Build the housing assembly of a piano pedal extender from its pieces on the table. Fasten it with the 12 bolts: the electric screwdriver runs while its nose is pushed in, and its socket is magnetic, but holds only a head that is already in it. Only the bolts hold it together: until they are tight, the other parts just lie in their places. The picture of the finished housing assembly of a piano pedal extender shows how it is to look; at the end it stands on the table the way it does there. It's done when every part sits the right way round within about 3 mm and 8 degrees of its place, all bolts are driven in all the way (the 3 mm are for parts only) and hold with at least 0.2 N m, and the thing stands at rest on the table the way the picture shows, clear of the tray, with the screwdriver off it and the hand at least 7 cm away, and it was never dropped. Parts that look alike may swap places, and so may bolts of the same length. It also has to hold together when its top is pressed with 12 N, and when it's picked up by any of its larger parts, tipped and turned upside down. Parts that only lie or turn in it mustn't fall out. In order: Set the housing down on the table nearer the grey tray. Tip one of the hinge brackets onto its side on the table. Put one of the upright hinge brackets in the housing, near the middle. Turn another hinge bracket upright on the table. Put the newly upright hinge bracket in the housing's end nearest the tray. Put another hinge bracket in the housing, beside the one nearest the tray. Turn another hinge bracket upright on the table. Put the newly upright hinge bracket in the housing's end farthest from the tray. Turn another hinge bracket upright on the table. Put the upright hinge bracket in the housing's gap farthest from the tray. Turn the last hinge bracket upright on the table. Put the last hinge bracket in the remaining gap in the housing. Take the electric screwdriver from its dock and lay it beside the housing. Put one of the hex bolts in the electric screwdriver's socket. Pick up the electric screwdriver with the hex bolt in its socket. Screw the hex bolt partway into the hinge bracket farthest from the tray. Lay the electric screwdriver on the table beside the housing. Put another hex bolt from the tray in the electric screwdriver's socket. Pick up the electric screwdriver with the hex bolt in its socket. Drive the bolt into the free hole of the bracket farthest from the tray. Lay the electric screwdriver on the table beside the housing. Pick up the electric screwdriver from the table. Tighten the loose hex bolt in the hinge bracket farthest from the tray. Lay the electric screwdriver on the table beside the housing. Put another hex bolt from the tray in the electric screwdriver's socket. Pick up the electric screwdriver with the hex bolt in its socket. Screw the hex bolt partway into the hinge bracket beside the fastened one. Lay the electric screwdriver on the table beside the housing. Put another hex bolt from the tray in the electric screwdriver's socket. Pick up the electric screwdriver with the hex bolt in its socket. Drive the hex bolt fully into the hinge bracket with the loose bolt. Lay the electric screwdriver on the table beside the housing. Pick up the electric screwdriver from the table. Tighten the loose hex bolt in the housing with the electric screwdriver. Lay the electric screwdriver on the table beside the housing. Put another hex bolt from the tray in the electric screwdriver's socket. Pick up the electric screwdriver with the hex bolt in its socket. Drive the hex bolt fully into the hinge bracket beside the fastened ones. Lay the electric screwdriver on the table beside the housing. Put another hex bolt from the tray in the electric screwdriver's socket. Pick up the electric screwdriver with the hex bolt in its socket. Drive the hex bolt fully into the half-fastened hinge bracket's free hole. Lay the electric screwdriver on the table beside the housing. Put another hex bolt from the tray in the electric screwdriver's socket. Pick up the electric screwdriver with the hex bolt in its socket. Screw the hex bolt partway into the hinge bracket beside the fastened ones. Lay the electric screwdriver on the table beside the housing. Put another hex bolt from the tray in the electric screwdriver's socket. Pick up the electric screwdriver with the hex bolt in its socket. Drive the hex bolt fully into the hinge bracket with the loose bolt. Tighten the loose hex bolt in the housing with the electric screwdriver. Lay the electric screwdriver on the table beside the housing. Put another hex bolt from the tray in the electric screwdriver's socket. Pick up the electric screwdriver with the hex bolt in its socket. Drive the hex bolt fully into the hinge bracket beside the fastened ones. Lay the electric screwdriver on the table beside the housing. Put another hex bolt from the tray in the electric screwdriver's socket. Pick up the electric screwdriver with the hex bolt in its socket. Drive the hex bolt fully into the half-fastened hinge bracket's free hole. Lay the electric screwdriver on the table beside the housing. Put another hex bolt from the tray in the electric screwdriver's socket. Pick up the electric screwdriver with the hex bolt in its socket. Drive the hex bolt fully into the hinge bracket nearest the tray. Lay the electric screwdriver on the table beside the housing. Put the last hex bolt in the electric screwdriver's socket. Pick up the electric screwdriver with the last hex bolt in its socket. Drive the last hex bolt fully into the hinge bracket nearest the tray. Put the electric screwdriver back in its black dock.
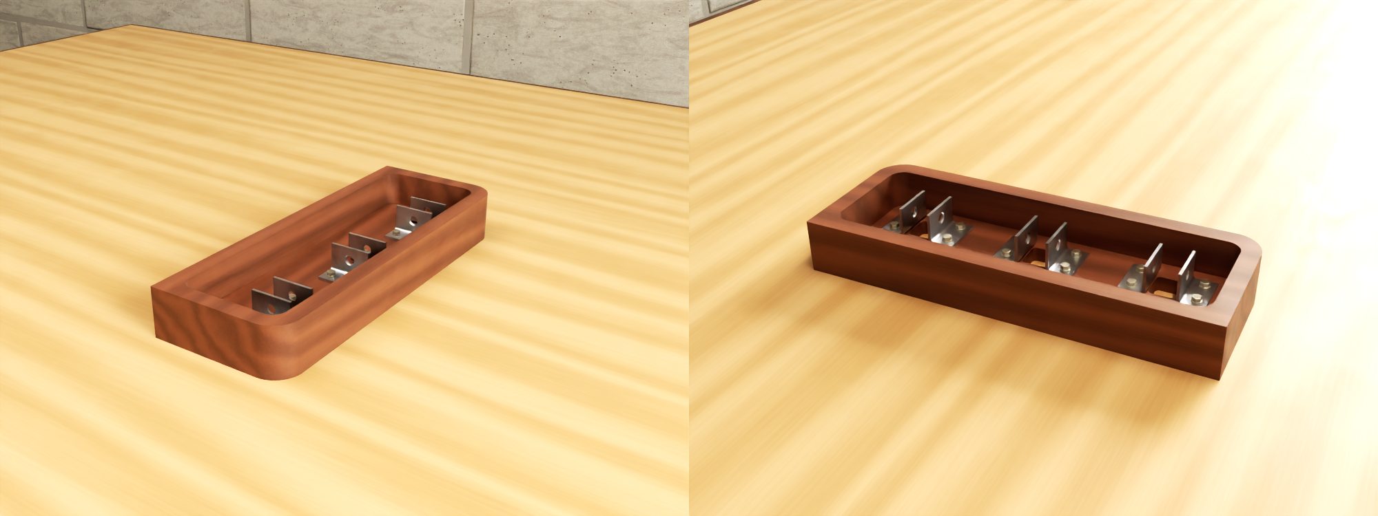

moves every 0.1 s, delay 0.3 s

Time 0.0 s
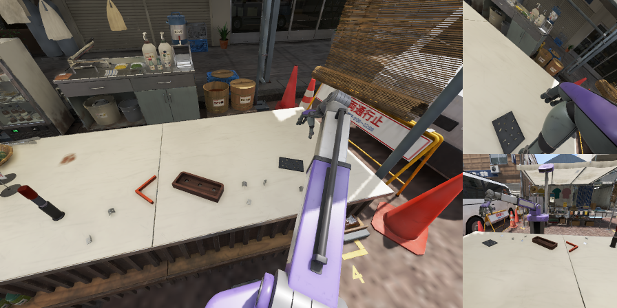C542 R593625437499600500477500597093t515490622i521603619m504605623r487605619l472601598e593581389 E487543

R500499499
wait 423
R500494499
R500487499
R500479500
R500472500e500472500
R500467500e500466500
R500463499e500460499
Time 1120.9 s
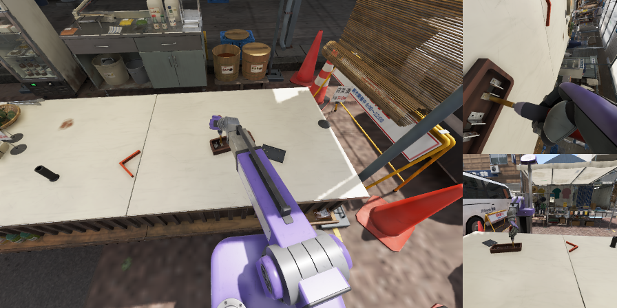C554 R482688435524569568403512522006t513536620i520561622m505552619r488555620l473557607e504642374 E495554

hold
hold
hold
hold
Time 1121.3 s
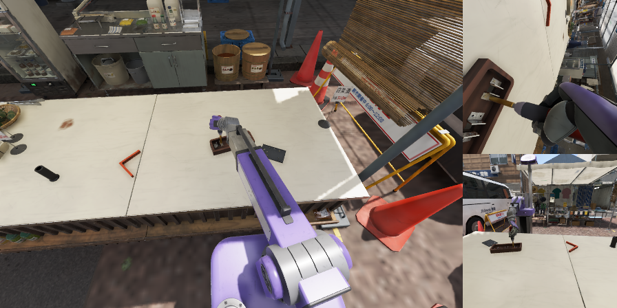C554 R482688435524569568403512522006t513536620i520561622m505552619r488555620l473557607e504642374 E495554

R501502498t508523489
hold
R500502498499500500500
hold
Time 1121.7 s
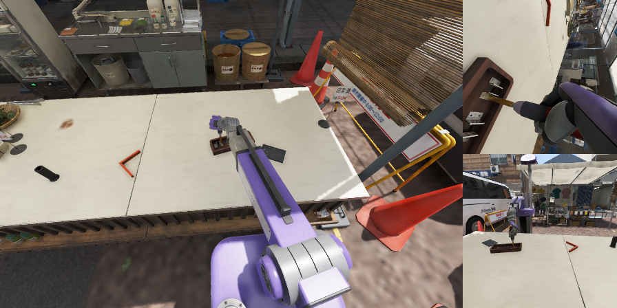C554 R482688436523569569403511521002t510539619i520561622m505552619r488555620l473557607e504643374 E495554

Rl499500500
hold
hold
hold
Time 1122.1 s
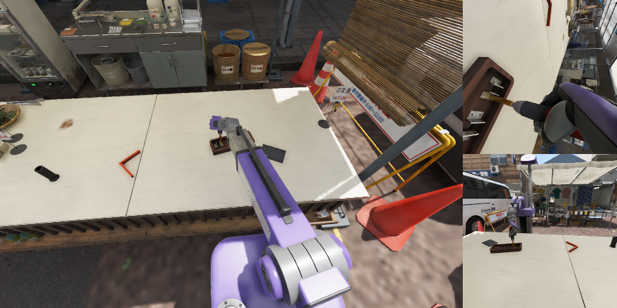C554 R482688435524568569403512522002t512539619i520561622m505552619r488555620l473557607e504643373 E495554

hold
hold
hold
Rt506520490i500483494
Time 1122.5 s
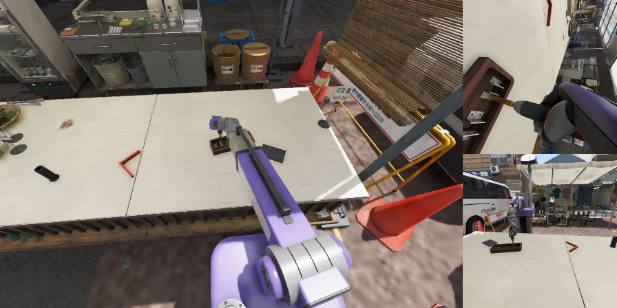C554 R482688435524568569403512522002t512539619i520561622m505552619r488555620l473557607e504643373 E495554

R500500500t505517493i500485496m500501501
R501499501t505514494i500487496m500502501
R501498501t505512496i500488497m500503501
R502498502498500501500t504511496i500489497
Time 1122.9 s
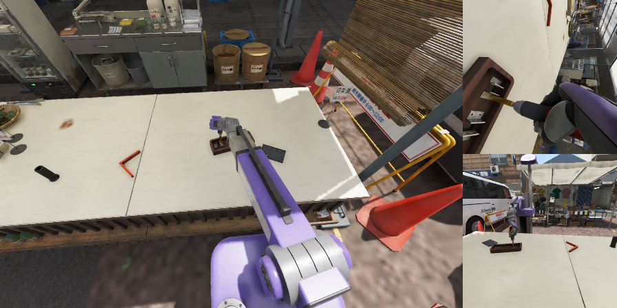C554 R482688435524568569403512522002t512539619i520560622m505552619r488555620l473557607e504643373 E495554

R503498505495500503500t504510497m500502501
R506500509492500505500i500490498
R509501514488500507500t503509497
R510502517485500508500
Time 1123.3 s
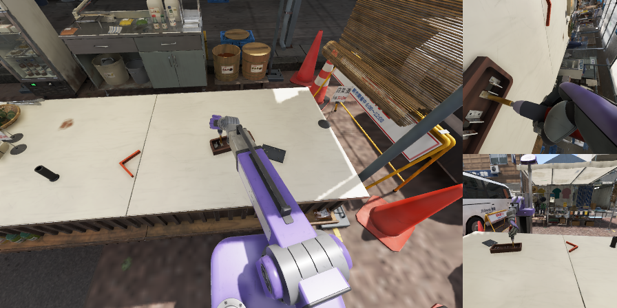C554 R482687436524569569403512521005t513538619i520561622m505555620r488555620l473557607e504642374 E495554

R511503520483500508500i500491498
R511505520483500509500t503509497
R511505518484500509500
R510505515485500508500
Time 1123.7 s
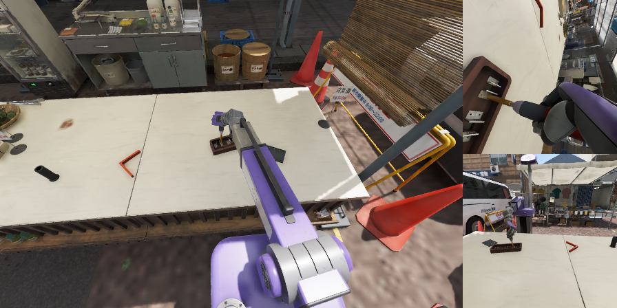C554 R484688440518579559402507520006t513538619i520561622m505556621r488555620l473557607e509640384 E495554

R507504511489500505500
R505502507493501504500
R503498502
R501494499499500501500t502508497
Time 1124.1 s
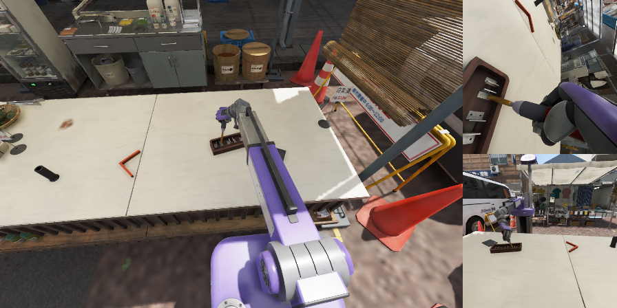C554 R488690447509591541402501519006t514537619i520561622m505556621r488555620l473557607e515639399 E495554

R500490499
R500487499
R500484499
R498482498
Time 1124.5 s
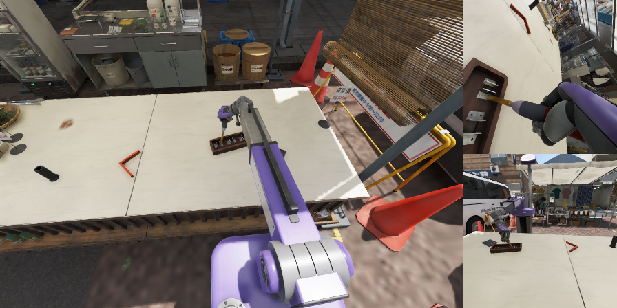C554 R489691448506593535402499519006t514537619i521560622m505556621r488555620l473557607e517639403 E495554

R493483496
R490485496
R493490496
R498495498
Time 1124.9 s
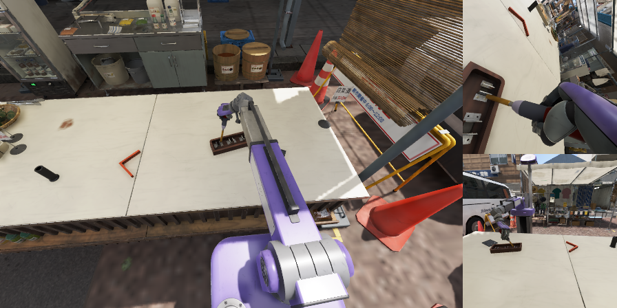C554 R488686448506593535402499519006t515537619i521560622m505556621r488555620l472557607e517635403 E495554

hold
hold
hold
hold
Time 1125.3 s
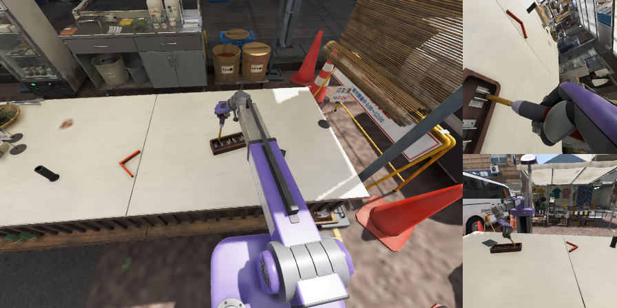C554 R485682447506593535402499519006t515537619i521560622m505556621r488555620l472557607e515632402 E495554

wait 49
R500497499499500500500
R497492499498502501500
R493487498496504502500
R487487496493507504500
R482491494490510506500
R480498492488512508500
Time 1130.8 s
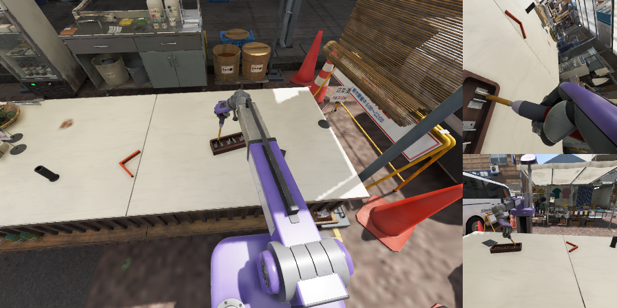C554 R485681447506594534402498521006t515537619i521560622m505556621r488555620l472557607e514632403 E495554

R482503491488513509500
R485507490488513510500
R486509488489513511500
R487511487489513511500
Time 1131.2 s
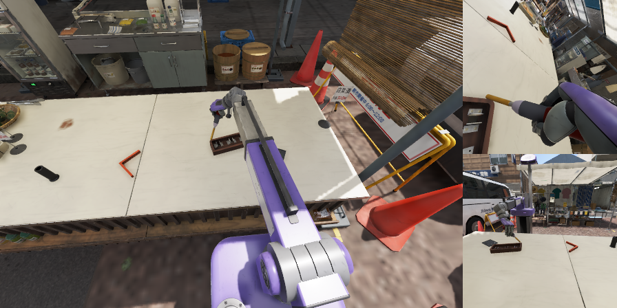C554 R478680445502598521406495534006t515537619i521560622m505556621r488555620l472557607e510629403 E495554

R487514485490513511500
R486515484490513512500
R486516482491513512500
R487517480491513513500
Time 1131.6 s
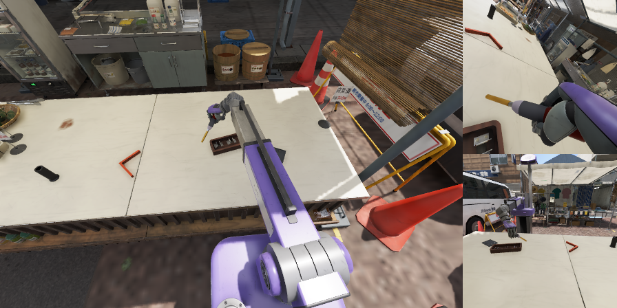C554 R472684440491599506415489551006t515537619i521560622m505556621r488555620l472557607e508634401 E495554

R488518478491513513500
R486520477492513513500i500493498
R482522475493513513500t502509497
R478525474494512514500
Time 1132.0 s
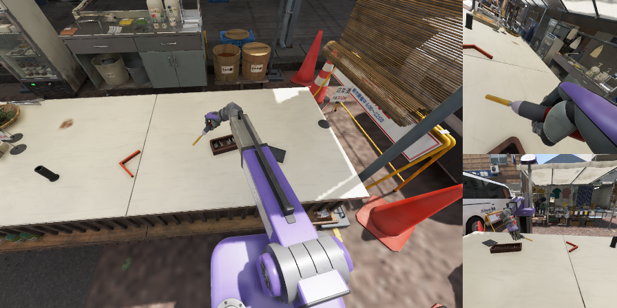C554 R466691433475597497427483566006t515537619i521559622m505556621r488555620l472557607e506642395 E495554

R477529473494512514500
R480530476495510511500
R484529480496508509500
R492526487498505506500
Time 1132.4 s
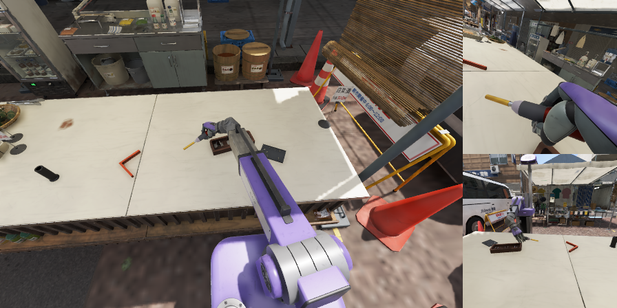C554 R457701424458590494442479579006t515537619i521559622m505556621r488555620l472557607e504654385 E495554

R497521492499503504500
R501513497
hold
hold
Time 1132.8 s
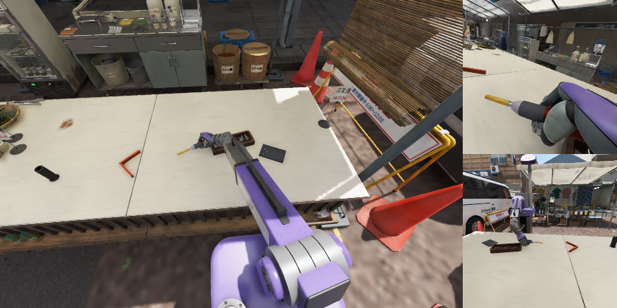C554 R451712418448585494453477585006t515537619i521559622m505556621r488555620l472557607e501667376 E495554

hold
hold
R501497499500501500500
hold
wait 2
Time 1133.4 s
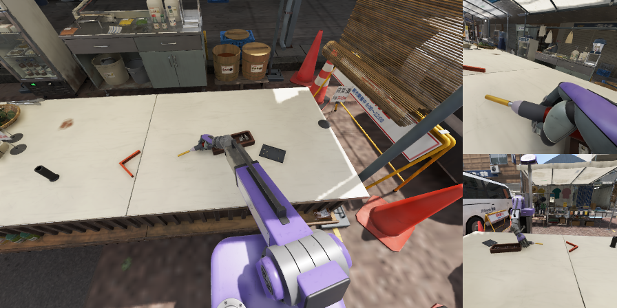C554 R451714417447585494454477585006t515537619i521559622m505556621r488555620l472557607e501670376 E495554

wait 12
R501500499500501499500
R500504498499502498500
R499506498499502498500
R500507499
